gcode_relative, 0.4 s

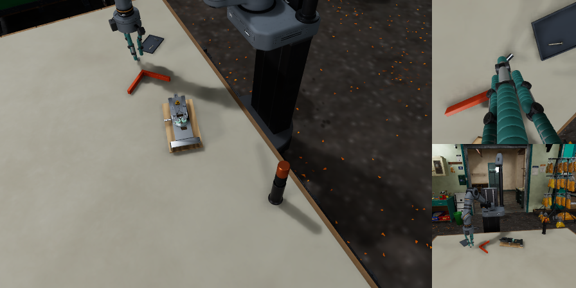R 531 -183 49, 0 0 -100, -51 -86 0, 27. Base. Camera 745 1045 1025, -25 -53 -81, -89 45 -2

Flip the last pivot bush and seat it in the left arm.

G91 G1 X0.3 Y-1.8 Z-27.5 A0.0 B0.0 C0.2 S26.8
